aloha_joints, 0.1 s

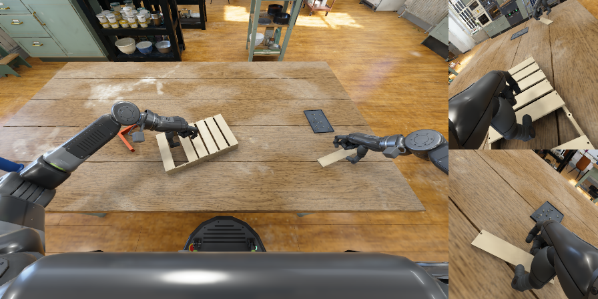R joints 1 79 -13 87 111 -45 -37, 421 -484 782, -5 17 -98, 93 38 2, 30, tips 16 16 107, 16 78 108, 6 44 74, -10 40 66, -21 39 60. L joints 47 52 -49 104 94 -60 -29, 440 149 834, -9 -22 -97, -41 90 -16, 29, tips 16 -17 107, 16 -78 108, 6 -43 74, -10 -40 66, -21 -39 59. Torso joints 247. Base. Head 0 53. Camera 104 -1 1321, 53 0 -85, 0 -100 0
[0.823, 0.909, -0.847, 1.820, 1.645, -1.039, -0.514, 0.30, 0.016, -0.017, 0.107, 0.016, -0.078, 0.108, 0.006, -0.043, 0.074, -0.010, -0.040, 0.066, -0.021, -0.039, 0.059, 0.025, 1.386, -0.219, 1.515, 1.940, -0.783, -0.638, 0.31, 0.016, 0.016, 0.107, 0.016, 0.078, 0.108, 0.006, 0.044, 0.074, -0.010, 0.040, 0.066, -0.021, 0.039, 0.060, 0.247, 0.000, 0.000, 0.000, 0.001, 0.931]

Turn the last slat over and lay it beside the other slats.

[0.823, 0.909, -0.847, 1.820, 1.645, -1.039, -0.514, 0.30, 0.015, -0.016, 0.107, 0.016, -0.078, 0.108, 0.006, -0.044, 0.073, -0.010, -0.040, 0.066, -0.021, -0.039, 0.059, 0.027, 1.373, -0.223, 1.508, 1.934, -0.782, -0.646, 0.31, 0.016, 0.016, 0.107, 0.016, 0.078, 0.107, 0.006, 0.044, 0.074, -0.010, 0.040, 0.065, -0.021, 0.039, 0.060, 0.247, 0.000, 0.000, 0.000, 0.001, 0.931]
